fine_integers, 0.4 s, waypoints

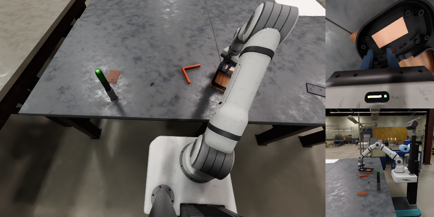R 655 -235 24, 0 -1 -100, -78 -63 0, 33. Base. Camera -11 153 658, 48 2 -88, 4 -100 0
65468,-23461,2392,28270,-13542,103,3335,0,0,0

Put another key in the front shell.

65480,-23478,2370,28274,-13554,108,3238,-2,0,3
